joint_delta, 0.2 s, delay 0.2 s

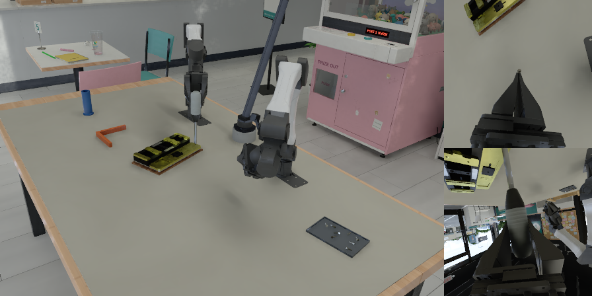R joints 60 -33 133 20 92 0, 222 -27 184, 45 74 -50, -85 52 -1, 37. L joints -36 0 123 77 51 22, 255 296 115, 16 -66 -73, -87 26 -42, 2. Camera 965 1171 723, -52 -72 -45, -82 58 3

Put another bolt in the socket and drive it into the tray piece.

R499498503498499500490 L560459565529408607498
